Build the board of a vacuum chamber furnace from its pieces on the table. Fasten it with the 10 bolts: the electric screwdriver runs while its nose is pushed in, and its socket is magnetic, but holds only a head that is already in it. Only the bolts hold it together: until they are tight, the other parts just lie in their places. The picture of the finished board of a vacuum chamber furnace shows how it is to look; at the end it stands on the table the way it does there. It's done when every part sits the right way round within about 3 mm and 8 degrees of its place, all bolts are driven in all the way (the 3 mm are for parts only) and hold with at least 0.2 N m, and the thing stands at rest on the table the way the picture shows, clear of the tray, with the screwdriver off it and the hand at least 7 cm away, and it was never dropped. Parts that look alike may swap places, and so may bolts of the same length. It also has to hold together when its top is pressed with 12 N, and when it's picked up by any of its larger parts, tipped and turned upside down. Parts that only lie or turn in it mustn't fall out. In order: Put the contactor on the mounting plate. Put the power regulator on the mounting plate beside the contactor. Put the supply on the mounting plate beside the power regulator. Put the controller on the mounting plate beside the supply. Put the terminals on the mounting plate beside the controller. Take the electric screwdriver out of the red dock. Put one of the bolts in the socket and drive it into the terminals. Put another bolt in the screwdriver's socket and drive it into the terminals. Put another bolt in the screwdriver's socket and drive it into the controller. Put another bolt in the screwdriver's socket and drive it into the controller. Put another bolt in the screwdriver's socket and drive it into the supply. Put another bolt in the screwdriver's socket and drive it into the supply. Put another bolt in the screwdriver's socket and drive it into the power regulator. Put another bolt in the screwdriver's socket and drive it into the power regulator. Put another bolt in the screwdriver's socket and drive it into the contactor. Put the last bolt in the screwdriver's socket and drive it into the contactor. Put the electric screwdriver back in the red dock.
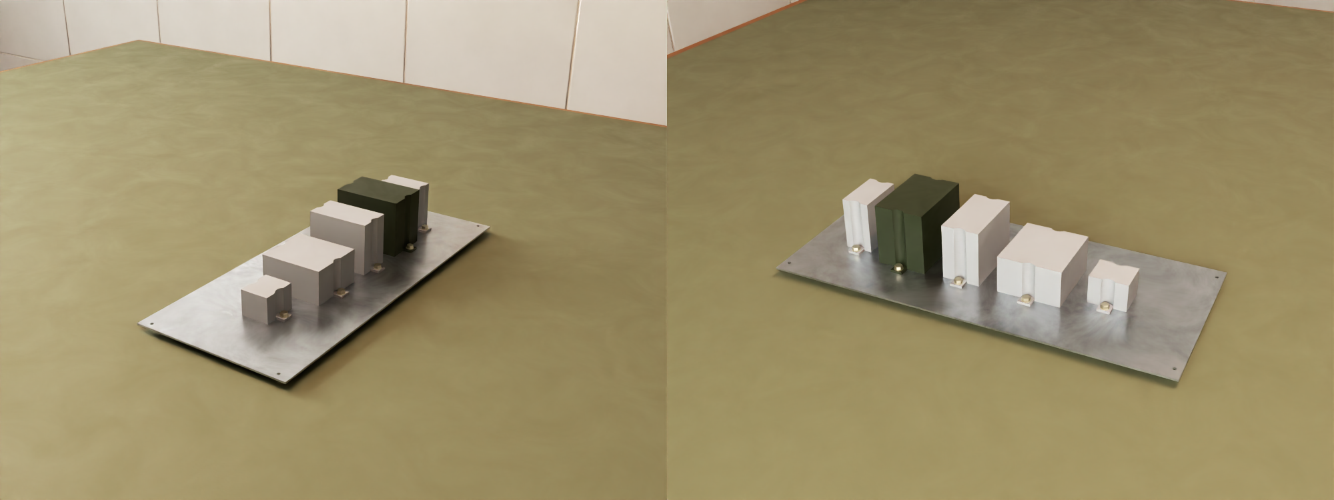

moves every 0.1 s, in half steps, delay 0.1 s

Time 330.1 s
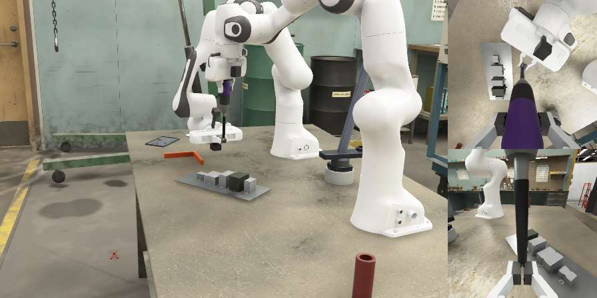C516 R500617681541500409409500459003e514504738 L500572681499600501557500582037e584491600

hold
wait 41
R500498500500500498507
hold
hold
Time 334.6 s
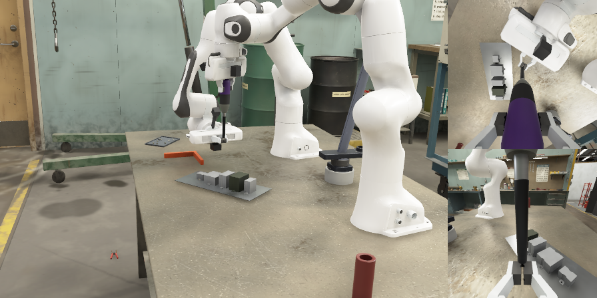C516 R500617681541500409409500459009e514504738 L500572681498600500557501582037e584491600

L500500500
R498498506 L500494500
R493498513 L500482498
R490500521 L500472498
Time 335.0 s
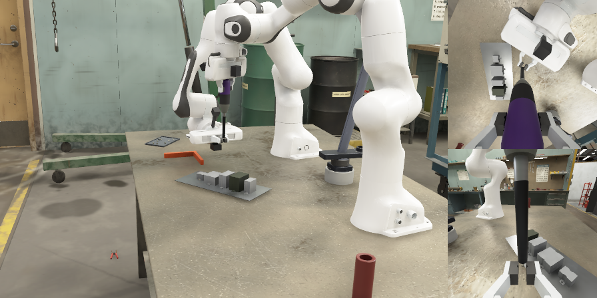C516 R499617682541500409409500459009e514503738 L501572681499600500557500582037e584491599

R490500523 L498466500
R493500517 L500476500
hold
L500496500
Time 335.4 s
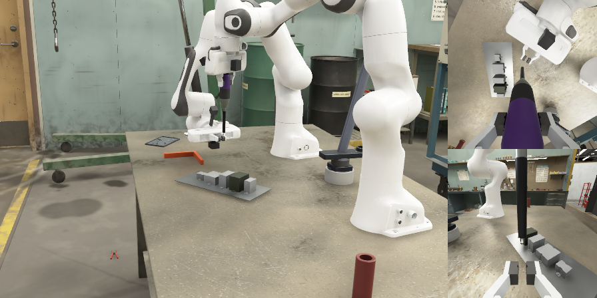C516 R498617686541500409409500459009e513504740 L500567681499600501557500582037e585490599

hold
hold
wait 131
R498500502 L498502498
R489502509 L491516487
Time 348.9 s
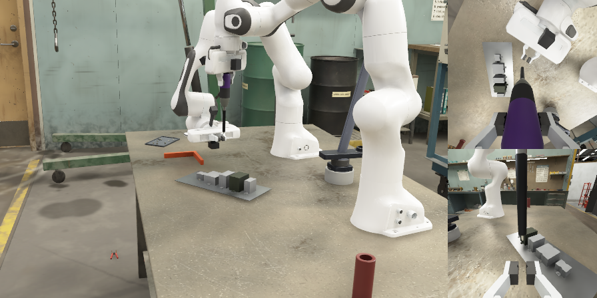C516 R497617686541500409409500459009e513504740 L500567681499600501557500582037e585490599

R477504516502498502491 L480536476
R454504518506494502500 L469554463
R431500515508490505500 L465566455
R413498511510486505500 L460572449
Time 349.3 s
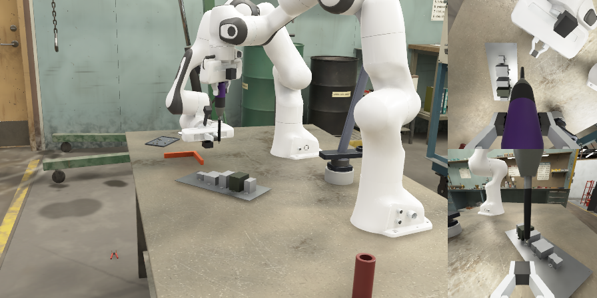C516 R488618690545504411410500455000e511506741 L494578674499600501557500582037e582492599

R406496503513484507500 L460574449
R409498487513484507500 L466570453
R420498468511484507500 L471560464
R446506448511484507500 L482546478
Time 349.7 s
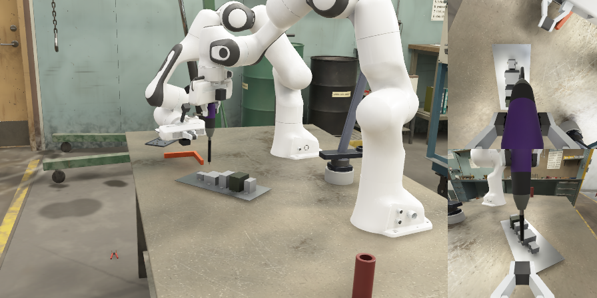C516 R467617686556516419418501443000e506511739 L486595663499600501557500582037e576494600

R473512430513484509500 L493530489
R509522416511482509500 L498512498
R533528412511484509500
R549540418511484509500e512508447
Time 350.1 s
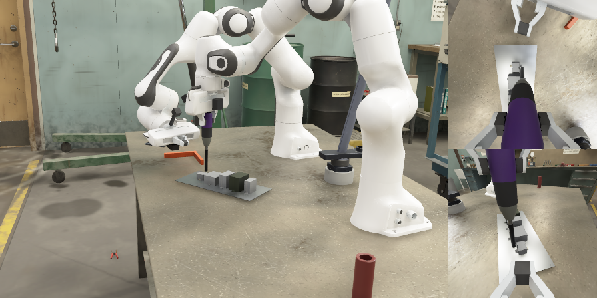C516 R468621671564525427425502434000e505514730 L485598662499600500557500582037e574496601

R552546428511486509500
R545552443509488509500
R531548460508490507500
R520538477504494504500
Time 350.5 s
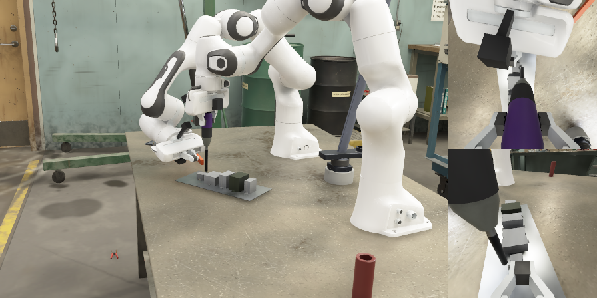C516 R477632659569533436432503427000e506518721 L485598662499600500557500582037e574496601

R511524491502498502500
hold
hold
R500500500
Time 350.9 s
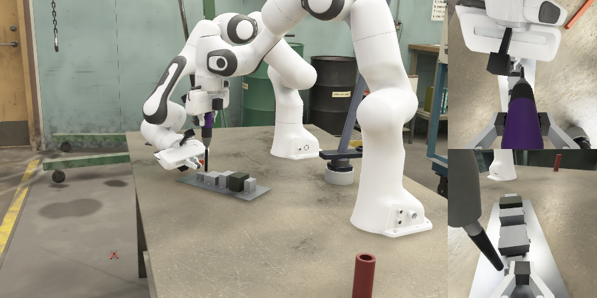C516 R478635657570535437432503426000e506520720 L485598662499600501557500582037e574495601

hold
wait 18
L498500498
L494502496
L492504493
